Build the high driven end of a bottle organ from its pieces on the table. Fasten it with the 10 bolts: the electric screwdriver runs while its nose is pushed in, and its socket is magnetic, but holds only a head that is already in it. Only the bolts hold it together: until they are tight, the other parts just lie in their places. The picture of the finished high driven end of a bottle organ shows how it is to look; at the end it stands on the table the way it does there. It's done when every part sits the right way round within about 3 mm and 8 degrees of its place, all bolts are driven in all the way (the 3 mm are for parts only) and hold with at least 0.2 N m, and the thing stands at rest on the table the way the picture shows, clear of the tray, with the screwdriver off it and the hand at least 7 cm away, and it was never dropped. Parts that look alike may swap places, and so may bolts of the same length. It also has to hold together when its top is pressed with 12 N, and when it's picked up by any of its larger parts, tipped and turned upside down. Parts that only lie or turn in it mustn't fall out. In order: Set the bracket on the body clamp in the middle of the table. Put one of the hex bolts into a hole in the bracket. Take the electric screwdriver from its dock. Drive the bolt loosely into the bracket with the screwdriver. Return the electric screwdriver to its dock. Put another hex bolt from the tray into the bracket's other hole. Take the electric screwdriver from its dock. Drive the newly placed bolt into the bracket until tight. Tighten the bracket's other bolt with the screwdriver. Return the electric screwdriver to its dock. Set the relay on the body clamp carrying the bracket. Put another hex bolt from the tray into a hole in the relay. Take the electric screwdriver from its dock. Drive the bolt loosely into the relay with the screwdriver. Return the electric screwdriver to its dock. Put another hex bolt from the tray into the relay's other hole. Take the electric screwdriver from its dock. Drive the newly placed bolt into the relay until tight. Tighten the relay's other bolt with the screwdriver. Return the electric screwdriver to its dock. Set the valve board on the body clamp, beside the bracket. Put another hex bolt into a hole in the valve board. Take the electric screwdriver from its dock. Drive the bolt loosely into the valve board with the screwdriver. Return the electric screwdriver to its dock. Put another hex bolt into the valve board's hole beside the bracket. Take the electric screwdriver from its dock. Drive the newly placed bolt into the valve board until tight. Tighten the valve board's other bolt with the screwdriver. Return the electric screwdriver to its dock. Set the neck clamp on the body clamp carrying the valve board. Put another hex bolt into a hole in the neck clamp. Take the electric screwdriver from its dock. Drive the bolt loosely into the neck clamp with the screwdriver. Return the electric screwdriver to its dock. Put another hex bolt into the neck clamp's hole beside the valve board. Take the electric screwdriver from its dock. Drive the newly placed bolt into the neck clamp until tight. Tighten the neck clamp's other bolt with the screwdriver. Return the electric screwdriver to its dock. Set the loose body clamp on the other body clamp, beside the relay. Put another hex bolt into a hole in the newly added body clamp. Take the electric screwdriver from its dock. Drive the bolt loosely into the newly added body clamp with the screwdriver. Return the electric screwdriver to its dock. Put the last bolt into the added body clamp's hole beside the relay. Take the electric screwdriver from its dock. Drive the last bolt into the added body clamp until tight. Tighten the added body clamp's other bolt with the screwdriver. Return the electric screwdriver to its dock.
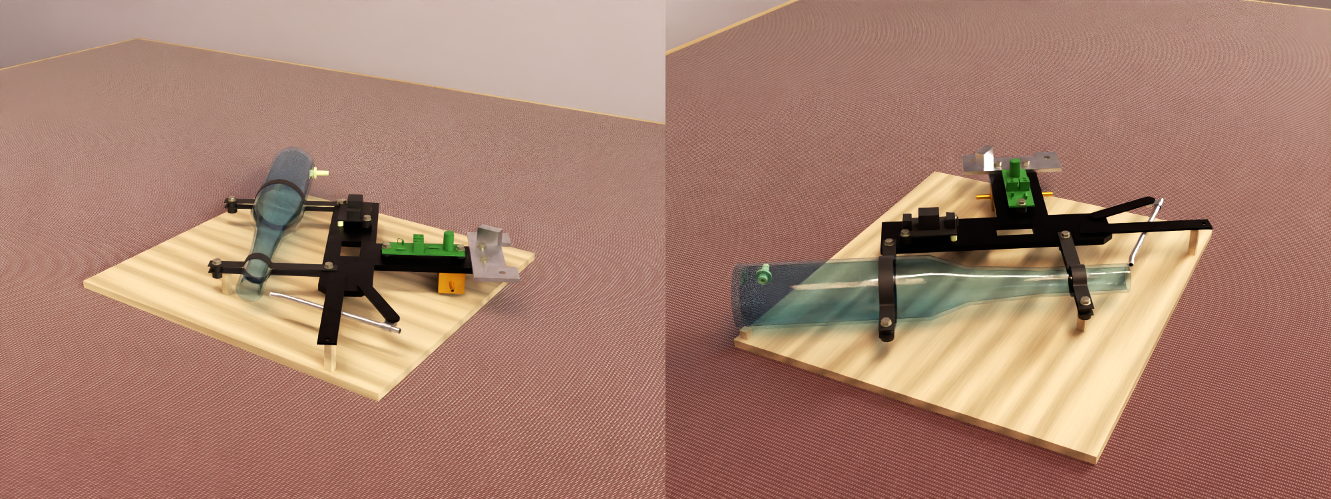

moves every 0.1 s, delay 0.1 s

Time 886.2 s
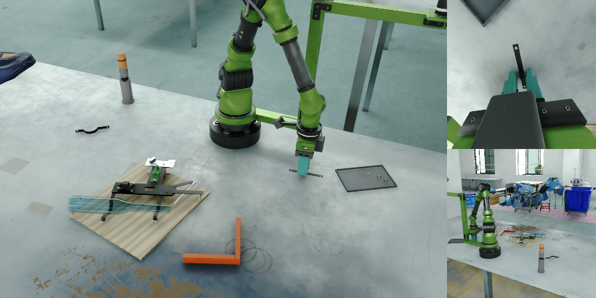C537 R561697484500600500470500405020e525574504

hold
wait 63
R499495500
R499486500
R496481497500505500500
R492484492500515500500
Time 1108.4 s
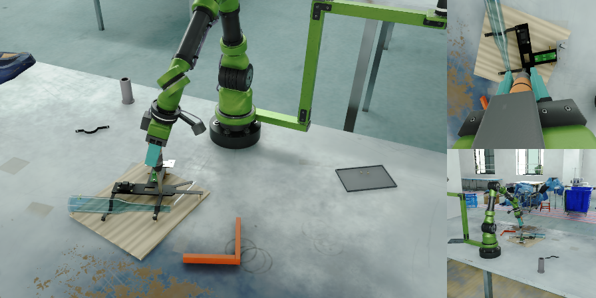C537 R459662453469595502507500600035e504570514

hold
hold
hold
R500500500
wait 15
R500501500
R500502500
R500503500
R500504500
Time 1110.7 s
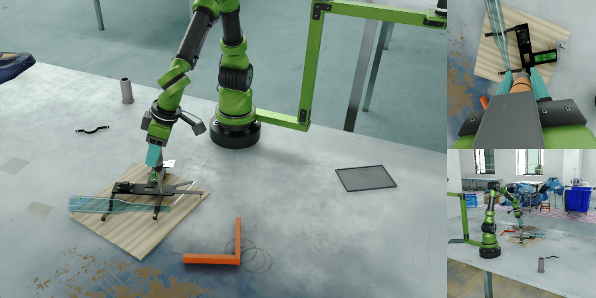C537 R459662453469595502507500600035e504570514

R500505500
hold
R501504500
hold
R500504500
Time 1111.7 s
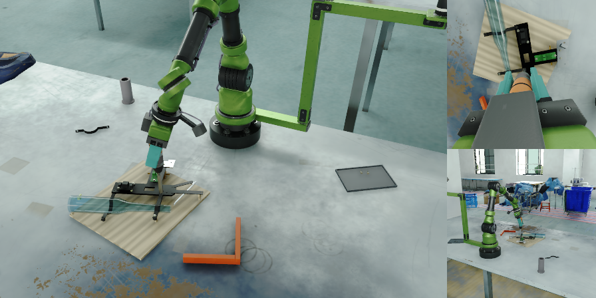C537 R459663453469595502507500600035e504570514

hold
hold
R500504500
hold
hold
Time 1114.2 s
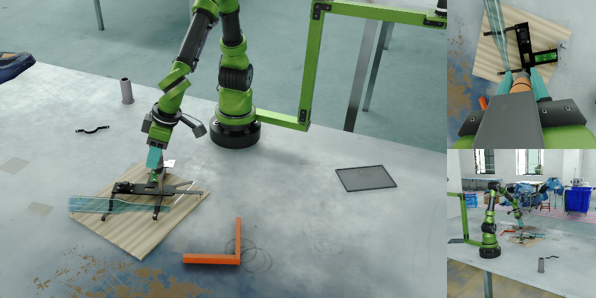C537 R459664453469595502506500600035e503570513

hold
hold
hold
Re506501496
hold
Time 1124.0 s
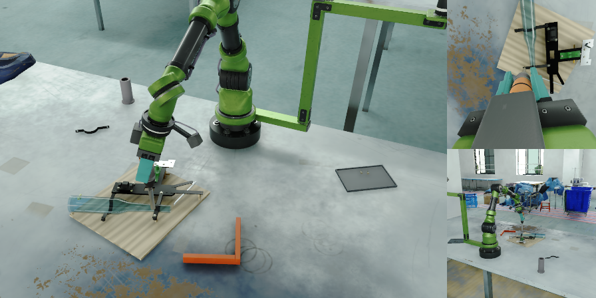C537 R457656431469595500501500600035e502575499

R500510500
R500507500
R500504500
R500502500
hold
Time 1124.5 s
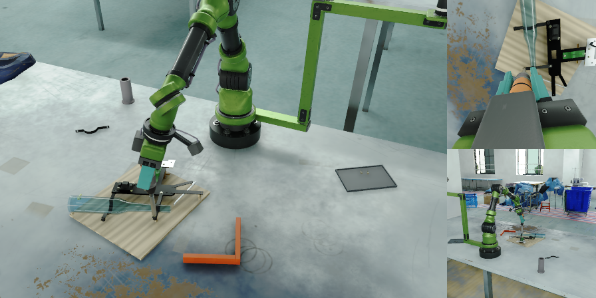C537 R458661431469595500501500600035e502576498

hold
hold
Re504500499
hold
hold
hold
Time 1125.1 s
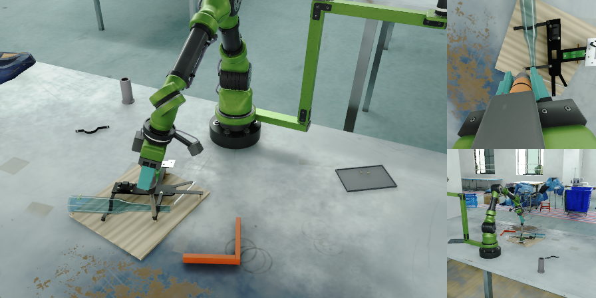C537 R457661431469595500501500600035e503576497

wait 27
R500500500
R500501500
R500502500
R500502500
R500502500
R500503500
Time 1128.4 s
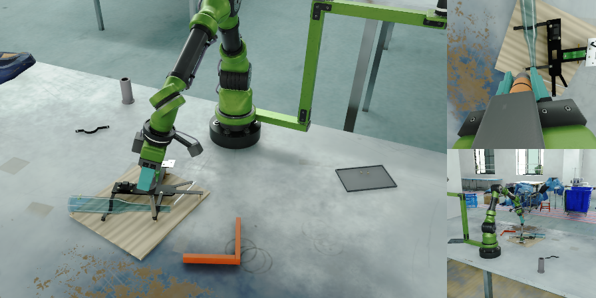C537 R457662431469595500501500600035e503576497

R500504500
R500505500
R500506500
R501506501
hold
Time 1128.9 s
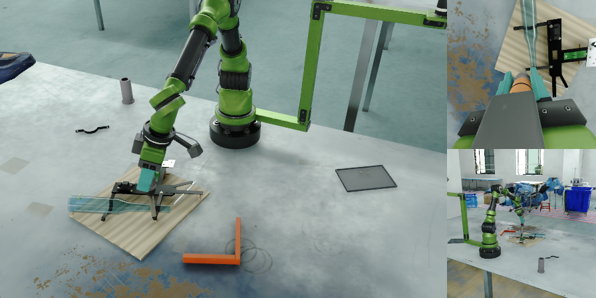C537 R457662431469595500501500600035e503577497

R501505500
hold
hold
R502505500
hold
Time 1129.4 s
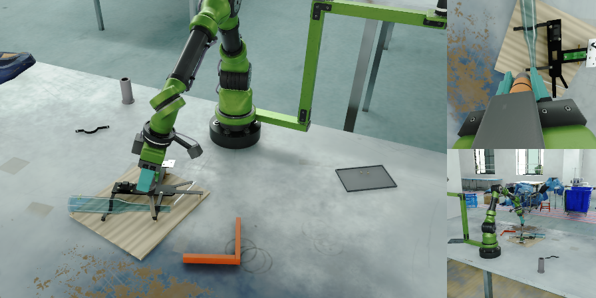C537 R457663431468595500501500600035e503577497

R502506500
hold
hold
hold
hold
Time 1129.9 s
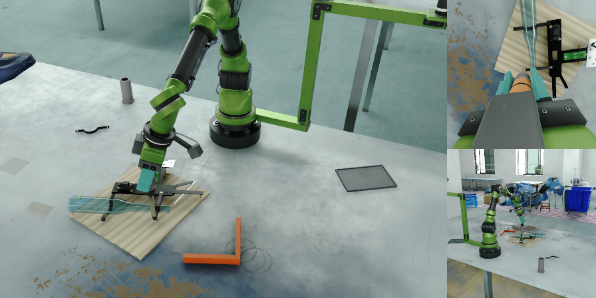C537 R457663431468595500501500600035e503577497

hold
hold
hold
hold
R502506500
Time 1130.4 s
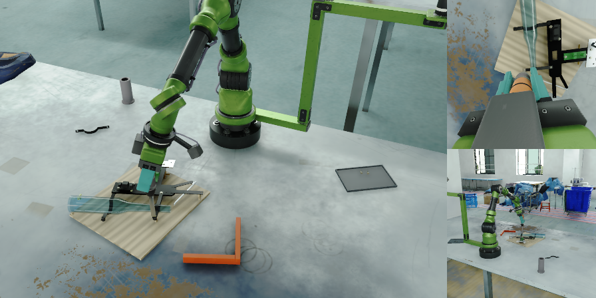C537 R457663431468595500501500600035e503577497

hold
hold
hold
hold
hold
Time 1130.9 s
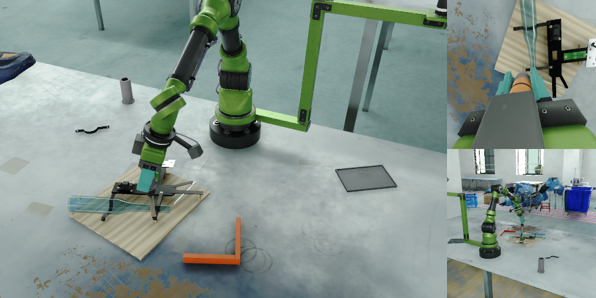C537 R457663431468595500501500600035e503577497

hold
hold
hold
hold
hold
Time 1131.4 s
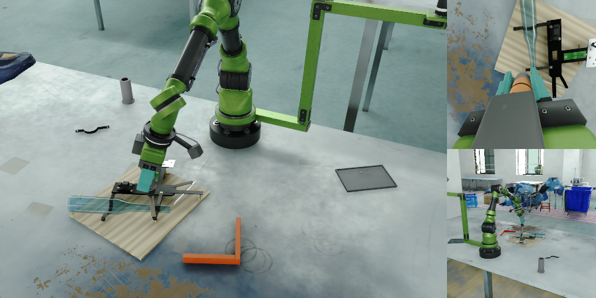C537 R457663431468595500501500600035e503577497

Re507502495
hold
hold
R501504500
R501501500
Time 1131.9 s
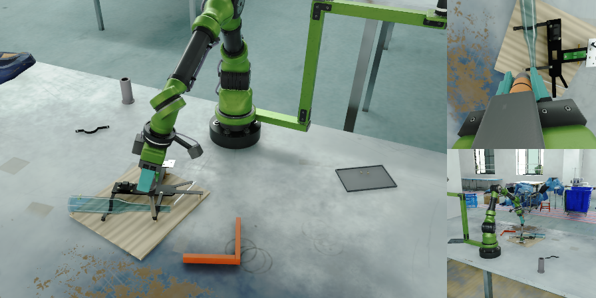C537 R457663431468595501501500600035e505577496

R501499500
R500499500
hold
hold
hold
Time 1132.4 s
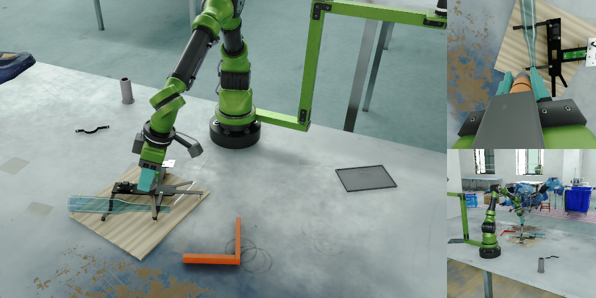C537 R457663431469595500501500600035e505577496

hold
hold
hold
hold
hold
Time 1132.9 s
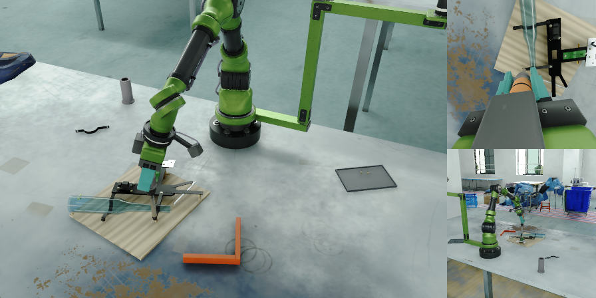C537 R457662431469595500501500600035e505577496

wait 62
R500500500
R500501500
R500502500
R500503499
R500505499
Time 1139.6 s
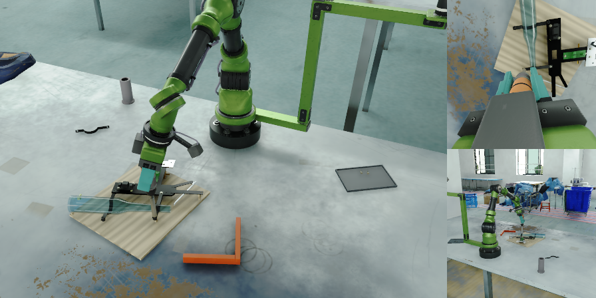C537 R457663431469595500501500600035e505577496

hold
R500504500
hold
hold
hold
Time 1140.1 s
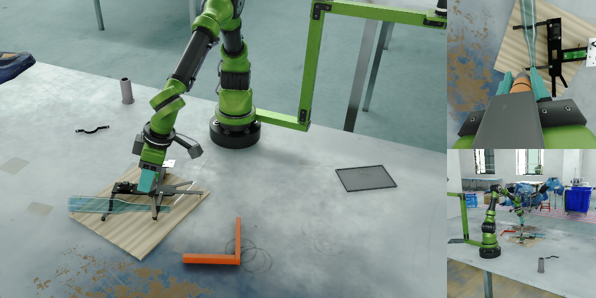C537 R457663431469595501501500600035e505577496

hold
R500504500
hold
hold
hold
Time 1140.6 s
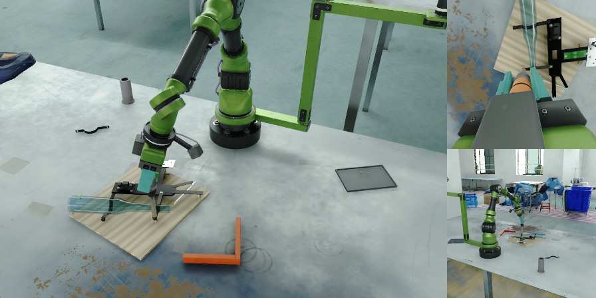C537 R457663431469595500501500600035e505577496

hold
R500504500
hold
hold
hold
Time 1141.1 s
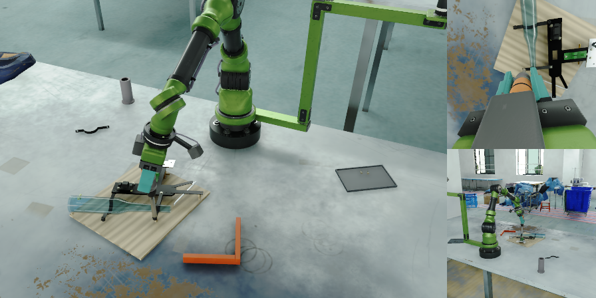C537 R457663431469595500501500600035e505577496

hold
hold
hold
hold
hold
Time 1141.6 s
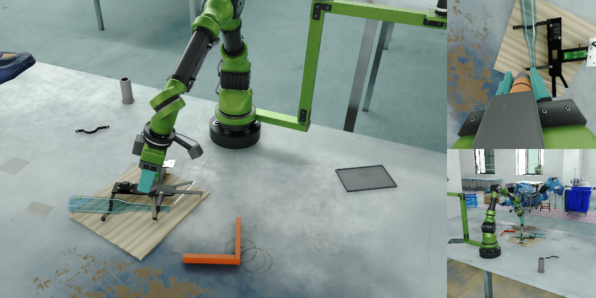C537 R457663431469595500501500600035e505577496

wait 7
Re505501497
hold
hold
R500503500
R500501500
R500499500499499500500
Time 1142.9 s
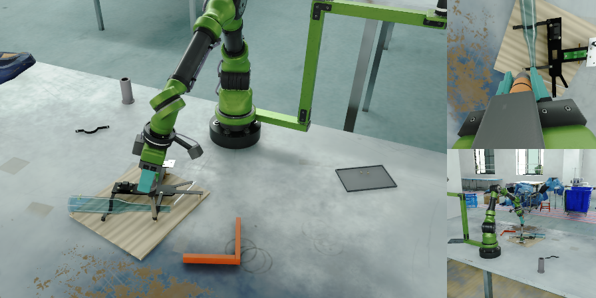C537 R457663431469595500501500600035e506577495

R500499499499497500500
R500500499500495500500
R500499499
R500498500
R500497500
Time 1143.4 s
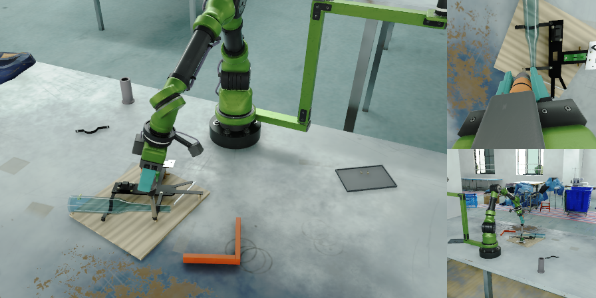C537 R457663431469595499496500600035e506577496

R500496500
hold
hold
hold
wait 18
R500497500
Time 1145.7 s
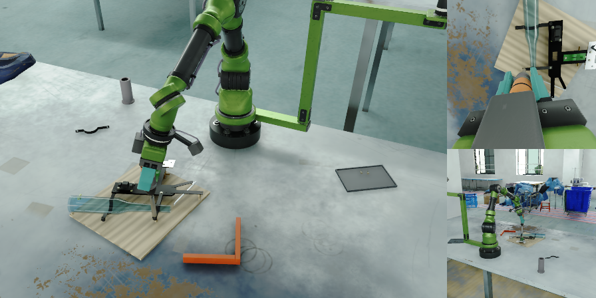C537 R457662431469595499496500600035e506576496

R501489499
R499483502
R493482510500501500500
R485484521500503500500
R477487532500504500500
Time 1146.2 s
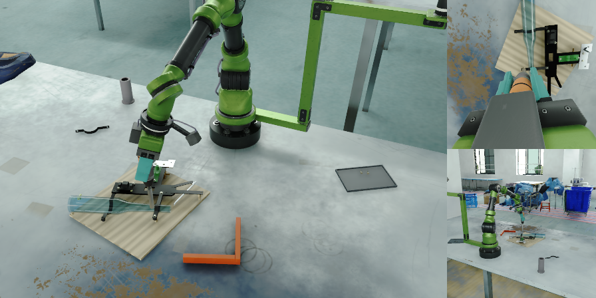C537 R456656434469595499498500600035e506575499

R472489539500504500500
R472489542500504499500
R473489543500505499500
R474490543500505500500
R474492544500505500500
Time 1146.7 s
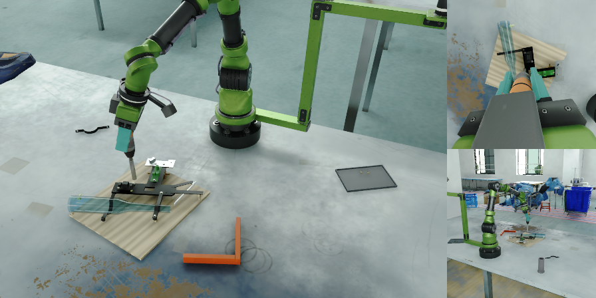C537 R441650455470595501506501600035e504570511

R475493544501505500500
R476493544501505500500
R477493546500505500500
R478494548500504500500
R480494548500504500500
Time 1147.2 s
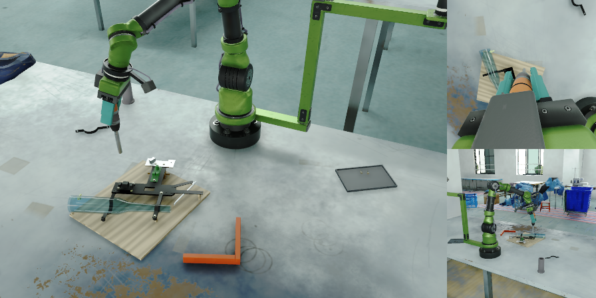C537 R427646479470595503514501599035e503568521

R481494547500505500500
R482494547500505500500
R484494548501505500500
R487496550501504500500
R488498550500504500500
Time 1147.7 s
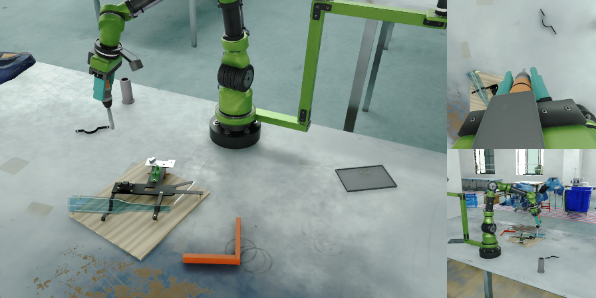C537 R417644504471595506523500597035e504567528

R487498551500505500500
R487497551501505500500
R489495550500505500500
R492494551500505501500
R494494553501505500500
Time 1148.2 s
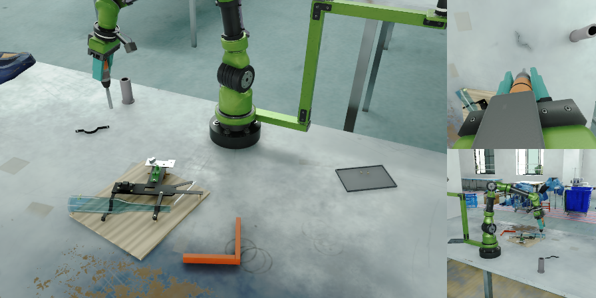C537 R411642531472596508531501595035e502567530

R496495554501504500500
R497497553500504500500
R497498551500505501500
R498497549501505501500
R499498549501505500500
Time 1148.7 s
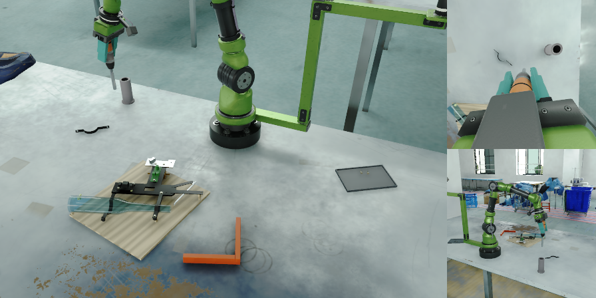C537 R408641559472595511539501592035e497568530

R501501549500505500500
R503503547500504501500
R503503539501503501500
R503502530501503500500
R503501521500503500500
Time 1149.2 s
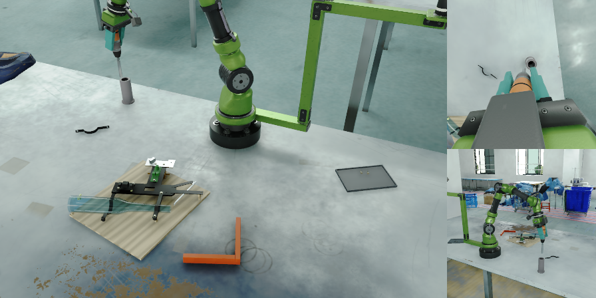C537 R408642581472595513545501589035e487571531

R502500513
R501500506
hold
hold
R500499500
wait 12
R501505500
